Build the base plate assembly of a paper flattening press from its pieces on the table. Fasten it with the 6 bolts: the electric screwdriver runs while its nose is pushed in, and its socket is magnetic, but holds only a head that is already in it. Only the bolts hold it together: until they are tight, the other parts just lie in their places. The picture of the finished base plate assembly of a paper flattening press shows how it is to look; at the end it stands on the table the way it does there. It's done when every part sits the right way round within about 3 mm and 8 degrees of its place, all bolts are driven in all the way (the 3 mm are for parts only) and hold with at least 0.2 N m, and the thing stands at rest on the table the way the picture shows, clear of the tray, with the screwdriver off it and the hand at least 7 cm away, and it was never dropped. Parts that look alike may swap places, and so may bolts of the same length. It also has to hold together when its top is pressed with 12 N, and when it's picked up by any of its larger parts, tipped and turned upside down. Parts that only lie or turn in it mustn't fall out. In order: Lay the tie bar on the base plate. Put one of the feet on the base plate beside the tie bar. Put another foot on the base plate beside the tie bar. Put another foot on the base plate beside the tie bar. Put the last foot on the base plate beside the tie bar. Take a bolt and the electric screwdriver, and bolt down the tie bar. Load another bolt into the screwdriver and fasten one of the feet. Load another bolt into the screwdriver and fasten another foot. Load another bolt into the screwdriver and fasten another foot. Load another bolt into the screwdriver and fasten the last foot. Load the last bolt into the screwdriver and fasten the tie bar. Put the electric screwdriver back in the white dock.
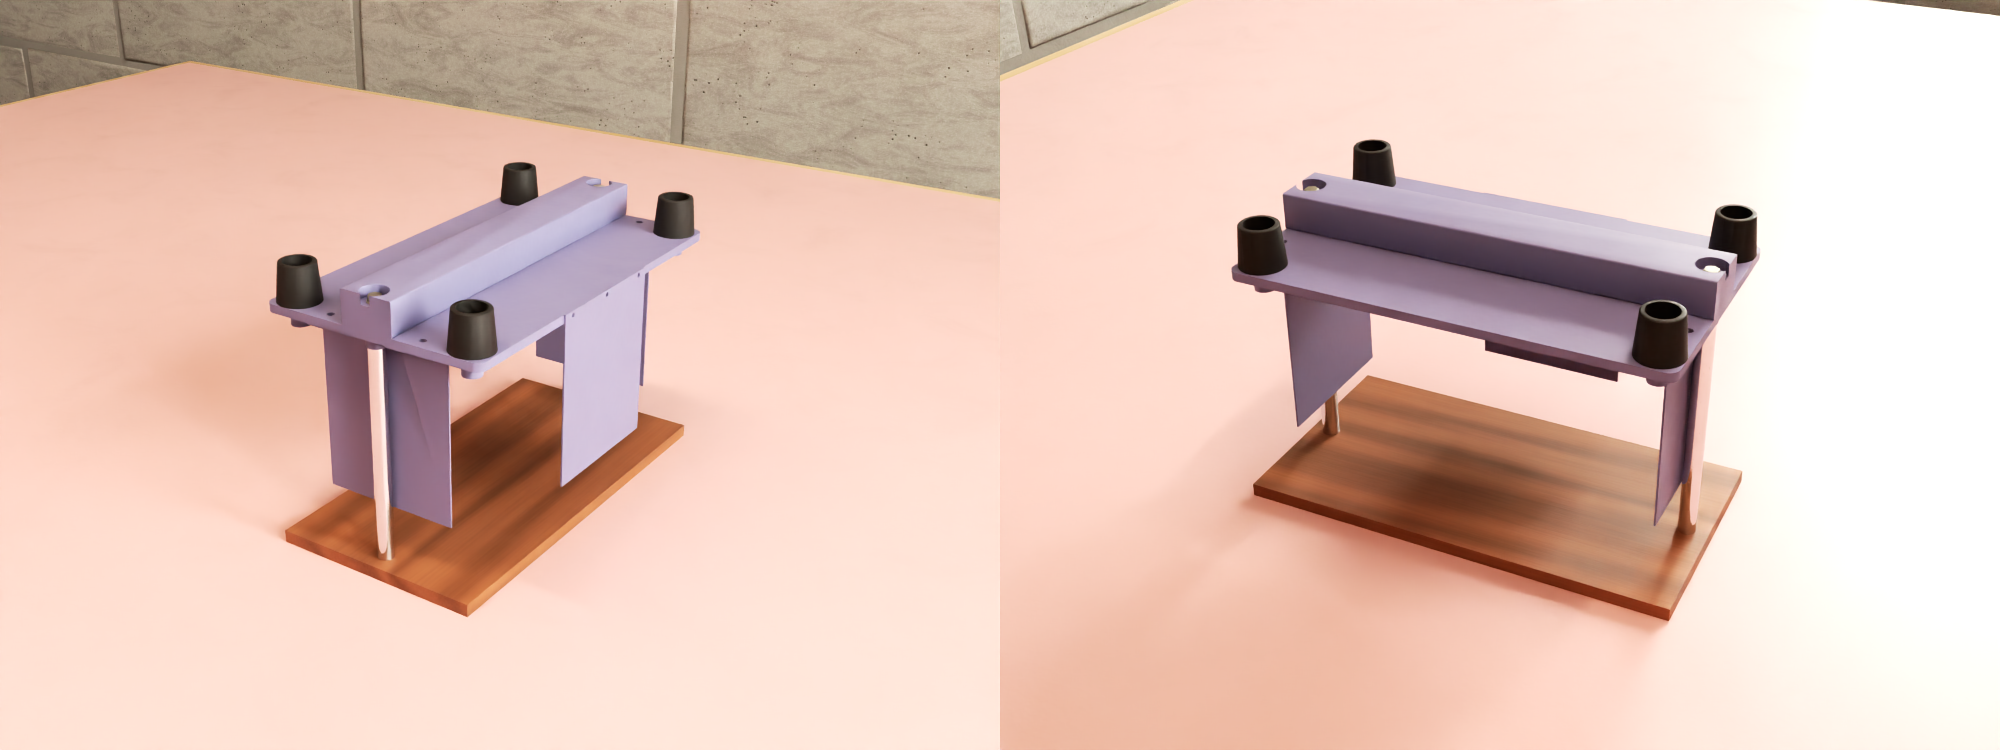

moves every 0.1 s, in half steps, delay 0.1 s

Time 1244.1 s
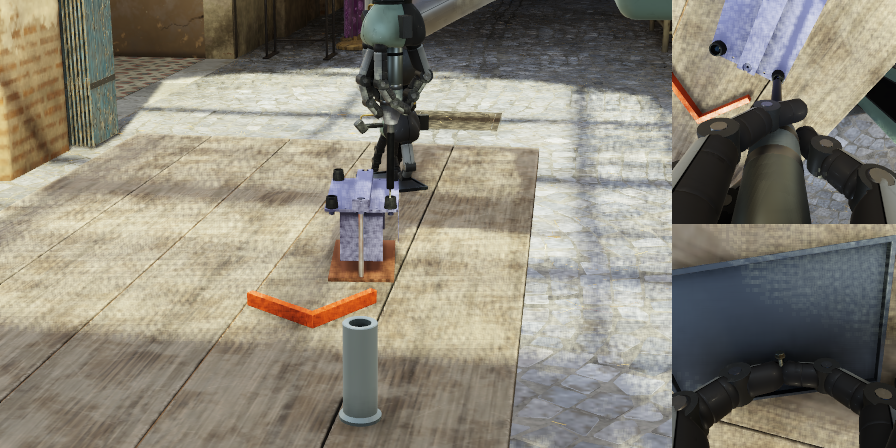C517 R528646792499600504470496595000t500491629i523590639m500505631r477588639e591536781 L517580645502600499594498533024t500515644i523506643m500474648r477506643e513477579

hold
hold
Rm500496499
hold
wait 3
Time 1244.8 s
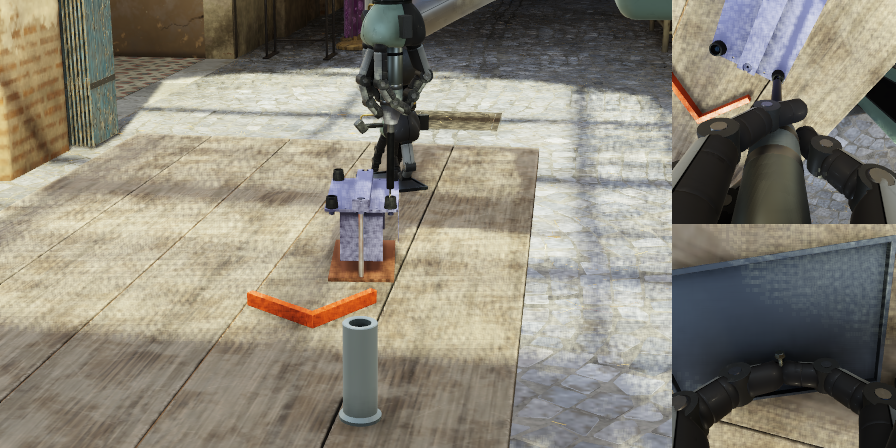C517 R528646793499600504470496595000t500491629i523590639m500505631r477588639e591536781 L517580645502600499594498533024t500515644i523506643m500474648r477506643e513477579

hold
hold
hold
hold
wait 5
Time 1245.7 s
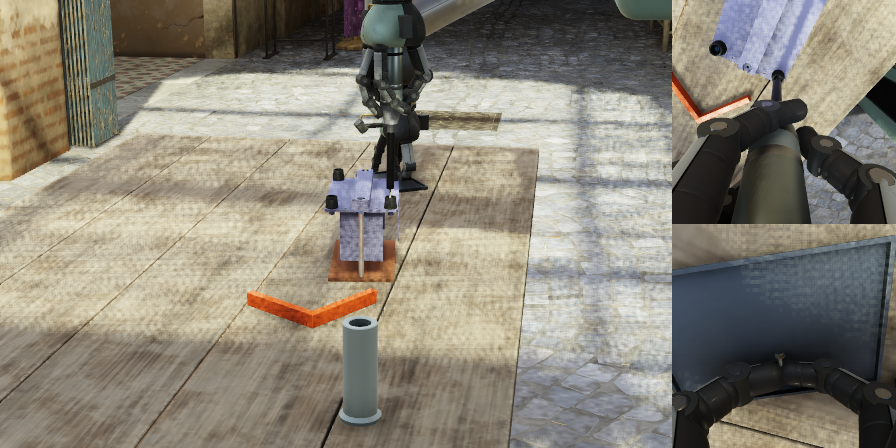C517 R528646793499600504470496595000t500491629i523590639m500505631r477588639e591536781 L517580645502600499594498533024t500515644i523506643m500474648r477506643e513477579

hold
hold
L503498500
L503500500
L501502499i500502499
